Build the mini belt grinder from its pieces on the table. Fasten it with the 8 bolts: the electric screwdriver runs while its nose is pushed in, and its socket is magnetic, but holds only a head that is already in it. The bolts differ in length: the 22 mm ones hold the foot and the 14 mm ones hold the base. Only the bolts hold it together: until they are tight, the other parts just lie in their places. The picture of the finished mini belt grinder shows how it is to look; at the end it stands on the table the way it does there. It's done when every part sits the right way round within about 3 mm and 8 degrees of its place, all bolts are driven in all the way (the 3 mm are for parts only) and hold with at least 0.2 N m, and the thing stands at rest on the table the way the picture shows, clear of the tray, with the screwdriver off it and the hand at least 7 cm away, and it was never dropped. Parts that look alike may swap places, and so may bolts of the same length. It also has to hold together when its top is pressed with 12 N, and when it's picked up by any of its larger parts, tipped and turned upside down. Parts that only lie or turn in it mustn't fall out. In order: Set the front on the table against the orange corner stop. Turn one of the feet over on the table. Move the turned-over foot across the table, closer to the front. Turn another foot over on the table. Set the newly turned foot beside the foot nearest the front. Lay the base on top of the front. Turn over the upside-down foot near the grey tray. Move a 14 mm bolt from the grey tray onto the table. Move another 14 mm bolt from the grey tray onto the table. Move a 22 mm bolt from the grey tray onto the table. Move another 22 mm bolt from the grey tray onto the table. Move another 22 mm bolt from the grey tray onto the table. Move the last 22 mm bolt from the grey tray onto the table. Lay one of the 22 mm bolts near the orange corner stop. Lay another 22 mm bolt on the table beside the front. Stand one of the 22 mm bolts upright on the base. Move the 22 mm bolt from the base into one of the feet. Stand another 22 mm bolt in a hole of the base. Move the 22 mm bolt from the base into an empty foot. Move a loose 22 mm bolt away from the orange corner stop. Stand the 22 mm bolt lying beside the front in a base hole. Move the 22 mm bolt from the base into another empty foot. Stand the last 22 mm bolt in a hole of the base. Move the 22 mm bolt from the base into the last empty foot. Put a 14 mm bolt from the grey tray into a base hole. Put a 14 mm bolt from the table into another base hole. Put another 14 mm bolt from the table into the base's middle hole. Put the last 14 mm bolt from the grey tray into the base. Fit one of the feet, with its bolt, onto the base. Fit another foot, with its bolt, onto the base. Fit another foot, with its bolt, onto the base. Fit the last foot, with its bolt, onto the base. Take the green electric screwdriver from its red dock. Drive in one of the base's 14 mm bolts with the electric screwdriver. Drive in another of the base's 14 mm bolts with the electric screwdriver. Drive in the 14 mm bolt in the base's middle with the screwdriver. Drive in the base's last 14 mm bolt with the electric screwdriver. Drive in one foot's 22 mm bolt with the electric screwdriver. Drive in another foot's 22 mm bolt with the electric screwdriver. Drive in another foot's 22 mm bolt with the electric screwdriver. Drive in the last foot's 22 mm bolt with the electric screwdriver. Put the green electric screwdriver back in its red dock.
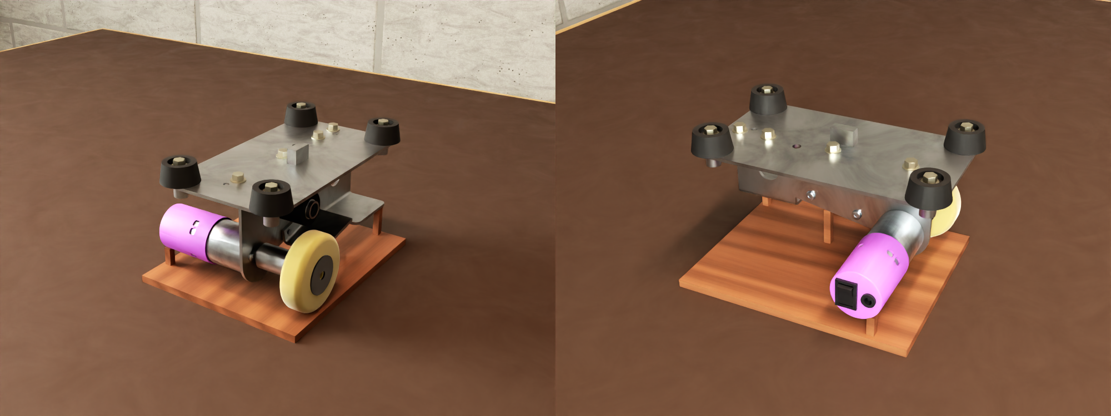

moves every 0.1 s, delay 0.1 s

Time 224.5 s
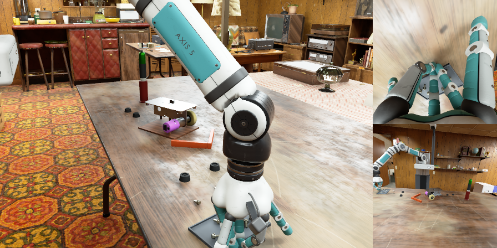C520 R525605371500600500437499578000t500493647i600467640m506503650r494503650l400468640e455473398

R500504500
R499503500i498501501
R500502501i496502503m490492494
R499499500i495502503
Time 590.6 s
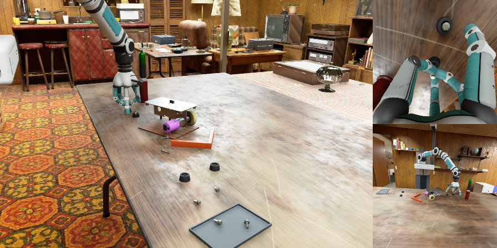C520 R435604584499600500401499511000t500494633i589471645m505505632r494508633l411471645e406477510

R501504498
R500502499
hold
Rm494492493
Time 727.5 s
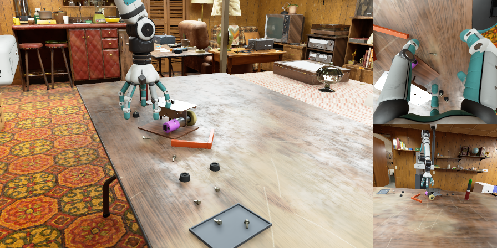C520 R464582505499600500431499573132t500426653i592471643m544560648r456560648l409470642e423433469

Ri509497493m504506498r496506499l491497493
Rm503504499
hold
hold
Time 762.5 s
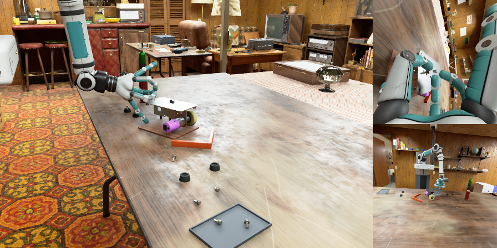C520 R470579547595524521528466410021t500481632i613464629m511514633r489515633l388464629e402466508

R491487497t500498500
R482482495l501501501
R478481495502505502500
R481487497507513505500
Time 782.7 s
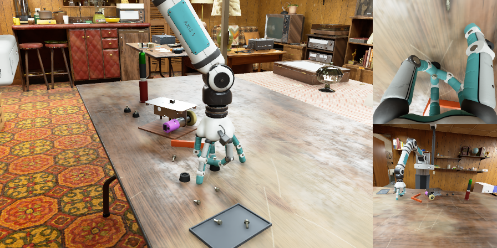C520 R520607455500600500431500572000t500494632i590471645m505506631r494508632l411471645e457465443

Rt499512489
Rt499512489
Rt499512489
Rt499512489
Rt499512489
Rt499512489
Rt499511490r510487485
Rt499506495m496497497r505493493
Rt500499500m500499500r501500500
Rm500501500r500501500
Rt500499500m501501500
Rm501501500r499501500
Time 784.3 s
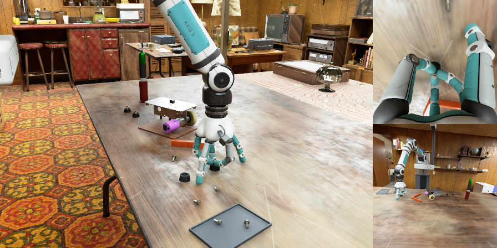C520 R520607455500600500431500572008t500489631i592470644m507509631r492511631l409471645e457465443

Rt500488501i514495490m504505501r494508501l487496492
Rt500495501i508497493r498503501l488496491
Rt500501501i506498495m501502502r501498501l490497492
Rt500504501r503497501l495498496
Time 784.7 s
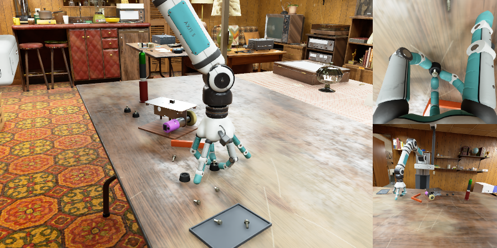C520 R520607455500600500431500572028t500476632i605465636m511515631r486519632l392465634e457465443

Rt500503500
Rt500502500i504499496m502502502l497499497
Ri504499496
hold
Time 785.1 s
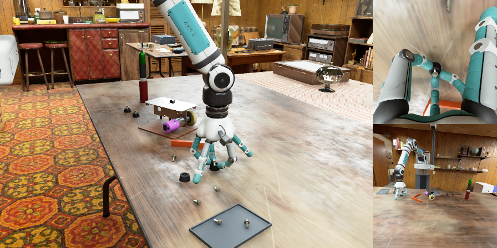C520 R520607455500600500431500572024t500480633i609464632m511515632r488517633l389464630e457465443

Ri503499498m502503503
hold
Ri503499497
hold
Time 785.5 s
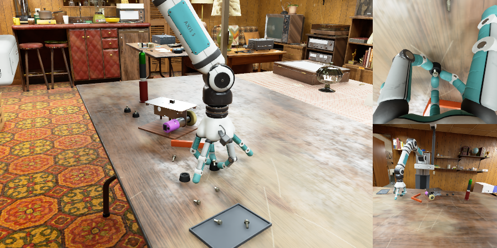C520 R520607455500600500431500572024t500480633i611464631m511516632r488517633l387464629e457465443

hold
Rm503503503
hold
hold
hold
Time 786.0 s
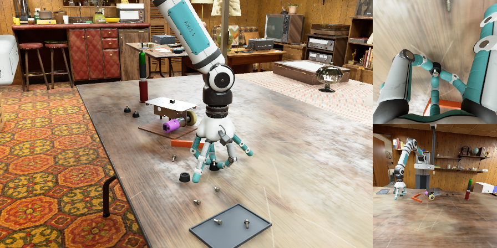C520 R520607455500600500431500572024t500480633i612463629m511516632r489517633l387464629e457465443

Rm503503503
hold
hold
Rm503504504
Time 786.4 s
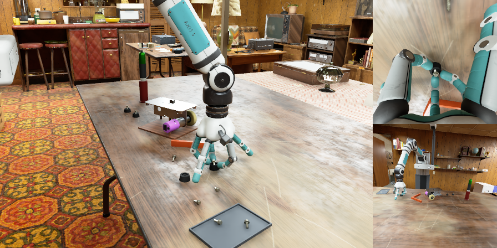C520 R520607455500600500431500572024t500480633i612463629m512516632r489517633l387464629e457465443

hold
hold
hold
hold
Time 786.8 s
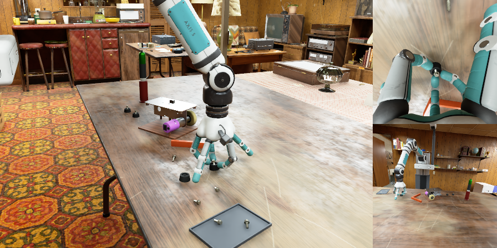C520 R520607455500600500431500572024t500480633i612463629m512516633r489517633l387464629e457465443

hold
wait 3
Rm502504503
hold
hold
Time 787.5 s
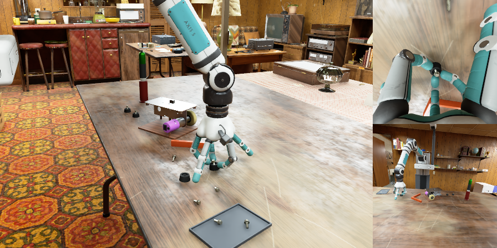C520 R520607455500600500431500572024t500480633i612463629m512516633r489517633l387464629e457465443

hold
Rr500499499
Rm502503503
hold
hold
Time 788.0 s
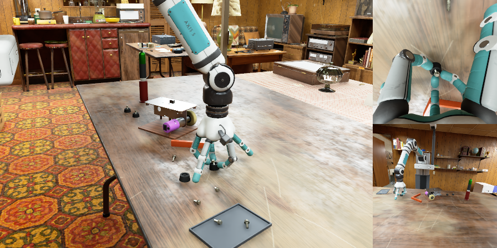C520 R520607455500600500431500572024t500480633i612463629m512516633r488517633l387464629e457465443

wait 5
Rr499499499
hold
hold
R498497499r500499500
R498491499
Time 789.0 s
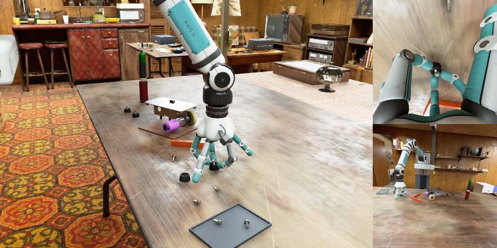C520 R520607455500600500431500572024t500480633i612463629m512516633r487516632l387464629e457465443

R498486499500505500500t500501499m499499499r501500500
R496483501500514500500t500503498i497501502m497496496r502499499l503501503
R492486503500525500500i494502505m497495496l506502505
R488492505500536500500t500502499i494502505m498497498
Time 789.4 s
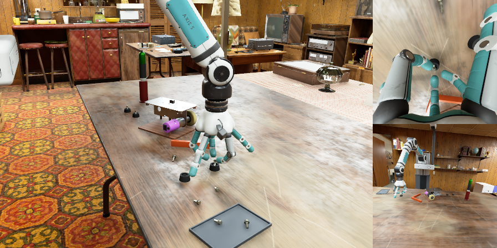C520 R519603455500600500435500576025t500480632i612463630m513518634r488516632l387464629e455461443

R486497507500543500500i495502504l505501504
R486499508500545500500i495502504l506502504
R486499508500546500500i495502504l506502504
R486499508500546500500i496501503l505502504
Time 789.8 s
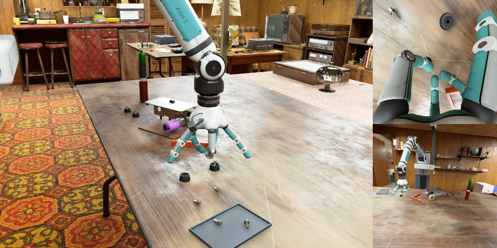C520 R514601458500600500492500600019t500483631i605466635m510514631r489515631l395466635e453457445

R486498507500546500500t500501500i496501503l503501502
R486498506500546500500
R486498507500546500500
R486499508501546500500t500498501i512496490m500501501r500500501l487496490
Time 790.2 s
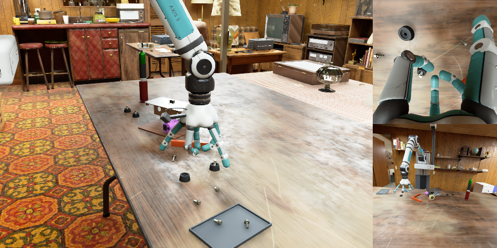C520 R508600461500600500557500582019t500484631i600467639m510514631r489515631l400468639e451454447

R487499507501543500500i512496490
R489499505500538500500i511497491l490497492
R491499504500530500500t500500501
R493499503500522500500t500500501l499499499
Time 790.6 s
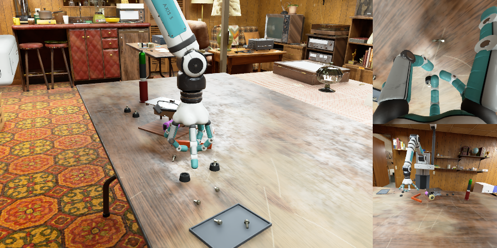C520 R502600464500600500595500532020t500482632i611464631m510515632r489515632l389464631e449451449

R495499501500513500500l499499499
R498499500
hold
hold
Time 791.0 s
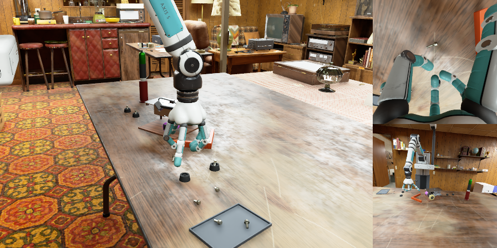C520 R501600465500600500599500511020t500482633i612464629m510515632r489515632l387463629e449451450

hold
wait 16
R497501501
R493503504
R489505507
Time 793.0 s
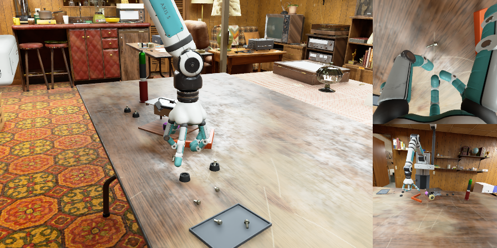C520 R500600465500600500599500511020t500482633i612464629m510515632r489515632l387463629e449451450

R487507510501499500500
R485510511
R484512511500499500500
R487513509500499500500
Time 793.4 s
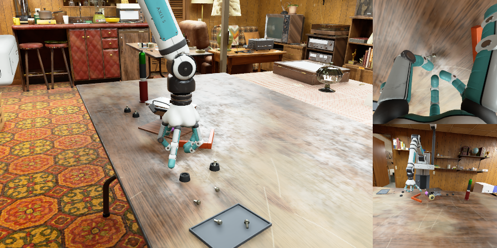C520 R495604469500600500599500512020t500482633i612464629m510515632r489515632l387463629e448452453

R492513505500499500500
R497510502
R499507501
R499504500
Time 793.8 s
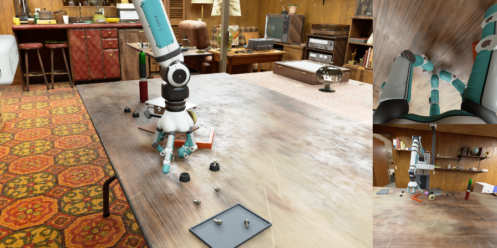C520 R492609472500600500599500513020t500482633i612464629m510515632r489515632l387463629e449455456

hold
hold
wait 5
R500500499
Rt500501500m500499501
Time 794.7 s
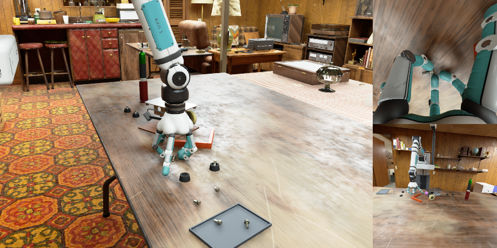C520 R491610472500600500599500513020t500482633i612464629m510515632r489515632l387463629e449456456

Rt500505500m498496501r503496501
Rr503496500
Rt500505500m497496500r503496500
Rt500505500m497495500r503495500
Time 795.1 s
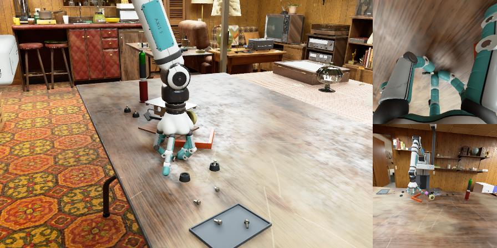C520 R492611472500600500599500513013t500486633i612464629m509512633r491512633l387463629e450456456

Rt500505500m497496500r503496500
R499500500t500500499m497496500r500500499
Rt500499499m496495500
R499500499t500502499m497497500r501498499
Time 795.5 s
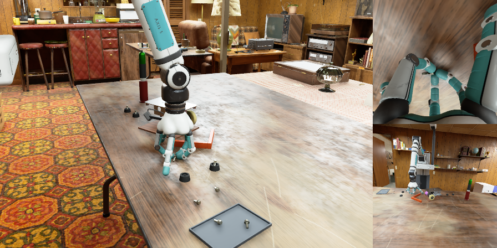C520 R492611472500600500599500513007t500489633i612464629m506507633r492510633l387463629e449456456

Rt500505498i498500502m499500498r503496498l502501502
Ri495501504m500500498l504502504
Ri494502505m499500498l505502505
Ri494502505l505502504
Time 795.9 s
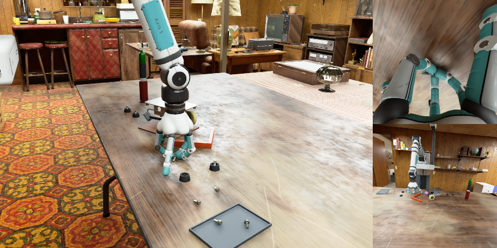C520 R491611472500600500599500513004t500491632i610464632m505505632r492510633l389464631e449456456

Ri495502504
Ri495502504l503501502
R499497500t500502499i494502504l505502504
R499495500l506502505
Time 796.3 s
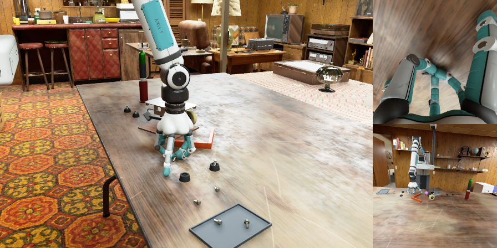C520 R491610472500600500599500513004t500491632i606466635m505505632r492511633l393466634e449456456

Ri495501504l506502504
Rl503501502
Rl501500500
Rl502500501
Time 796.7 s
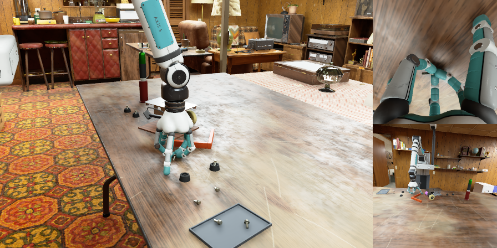C520 R491609472500600500599500513004t500491632i601467638m505505632r492510633l399467639e449455456

hold
hold
Rr503496497
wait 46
Rt500501499
hold
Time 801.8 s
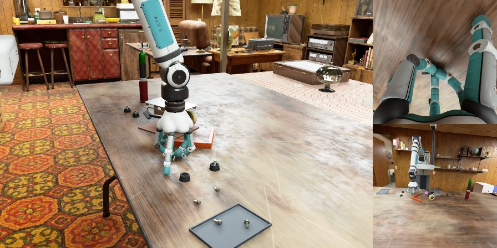C520 R491609472500600500599500513003t500491632i601467639m505505632r493510633l399467639e449455456

hold
Rt500502499r503496497
hold
hold
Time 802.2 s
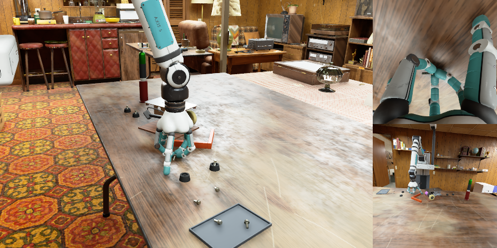C520 R491609472500600500599500513003t500490633i601467639m505505632r493510633l399467639e449455456

hold
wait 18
R500499499
R500496499
R500493499
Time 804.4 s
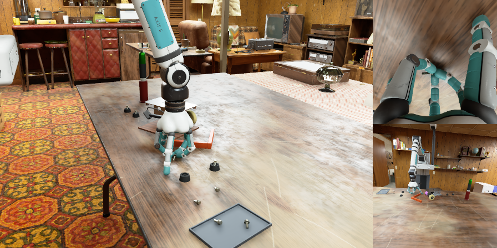C520 R491609472500600500599500513003t500491633i601467639m505505632r493510633l399467639e449455456

R499489500500498500500
R497486501499494500500
R497485503498489500500
R496486506497483500500
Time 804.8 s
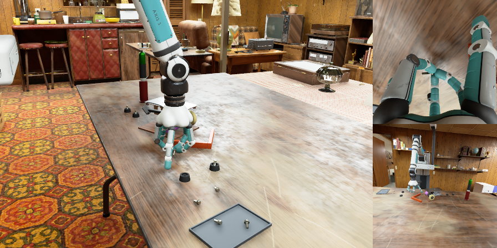C520 R491605473500600499598500517003t500491633i600467639m505505632r493510633l400467639e447452456

R496486508496479501500
R495485508495477501500
R496485508495477501500
R495484508495477501500
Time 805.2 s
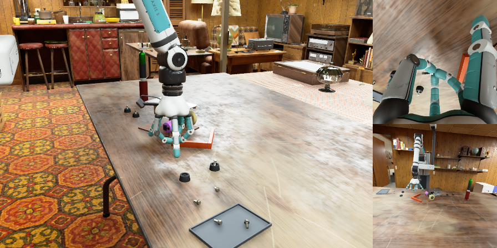C520 R489599476500600493587503549003t500491633i600467639m505505632r493510633l401467639e443448459

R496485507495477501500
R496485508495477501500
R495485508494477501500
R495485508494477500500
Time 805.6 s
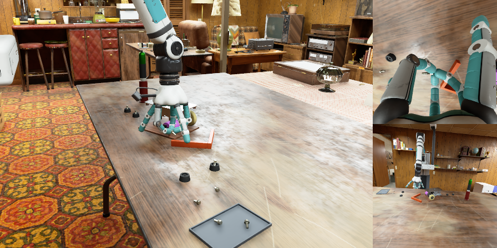C520 R488592480503599486565509575003t500491633i600467639m505505632r493510633l401467639e439444462

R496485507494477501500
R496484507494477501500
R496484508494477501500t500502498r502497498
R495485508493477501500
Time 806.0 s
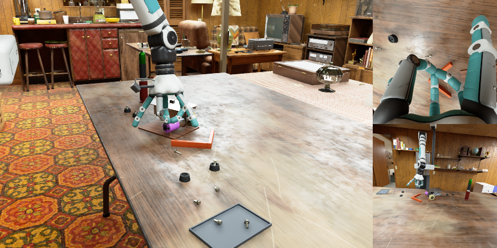C520 R486586483508597479536517592002t500492632i600467639m505505632r493509633l401467639e434440466

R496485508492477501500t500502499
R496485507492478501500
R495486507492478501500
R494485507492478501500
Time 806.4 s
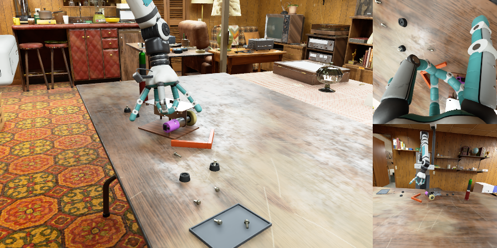C520 R485580487515595471503528596001t500492632i600467639m505505632r493508632l401467639e429437469

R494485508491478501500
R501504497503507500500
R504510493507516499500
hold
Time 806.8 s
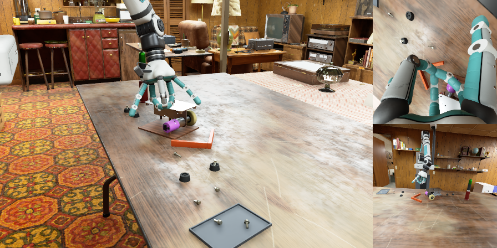C520 R484578488517594470495531595001t500493632i600467639m505505632r493508632l401467639e426436470

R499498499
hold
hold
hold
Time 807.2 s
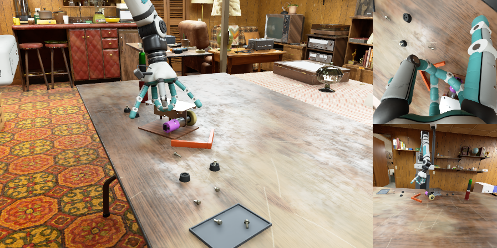C520 R484578487517594471496530595001t500493632i600467639m505505632r493508632l401467639e427436469

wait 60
R502502497501502501500t500499500i503500498m499502500r502500499l498499498
R505506496503504502500t500494500i508498494m502506500r499503499l492498494
R511512494506506504500t500490501i510497492m505509501r497506500l488496491
R516517494509508505500i510497492r497506500l489497491
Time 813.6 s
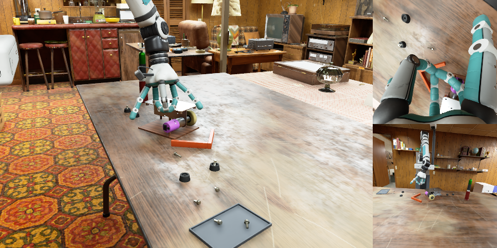C520 R485579487516594471498530596002t500492632i602467639m506505632r493508633l400467639e429437469

R520524491512510505500
R522528489514512505500t500498500
R521527489513512504500
R517523492511510503500l499500500
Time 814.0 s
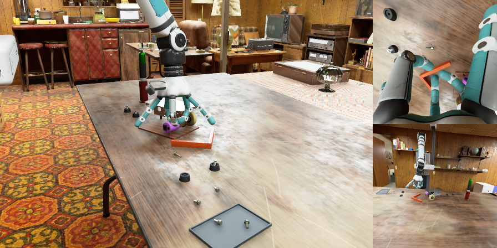C520 R493590484504599486511514598019t500482633i612464630m510514633r490514632l388464629e439445464

R512518495509507502500m500501500l500500501
R508512496506505500500l500500501
R504506497503502500500
R501501498
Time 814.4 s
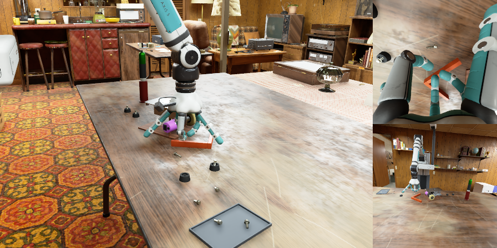C520 R499599482499600498523502597020t500482633i612464630m510514633r490515633l387464629e446452460

R500500498501500500500l499499499
R499499499
hold
hold
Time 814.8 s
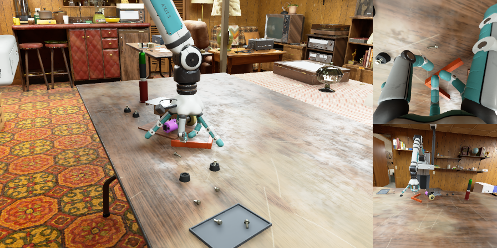C520 R499599482499600500523500597020t500482633i612464630m510515633r490515633l387463629e446453459

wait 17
R497501497
R493503495
R487506492
R483510490
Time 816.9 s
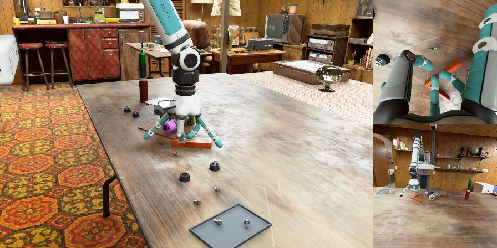C520 R498600481499600500523500597020t500482633i612464630m510515633r490515633l387463629e446452459

R482513488
R483514488
R487514491
R493513495
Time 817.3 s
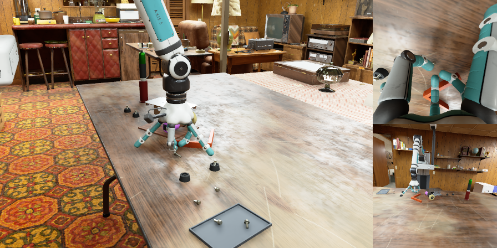C520 R491605477499600500523500597020t500482633i613464630m510515633r490515633l387463629e447453458

R498510498500499499500
R500507499
R500503500500500500500
hold
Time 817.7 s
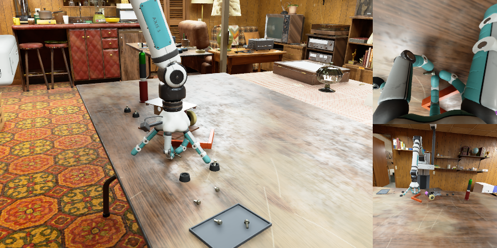C520 R489610476500600500522500598020t500482633i613464630m510515633r490515633l387463629e448456459

hold
hold
hold
hold
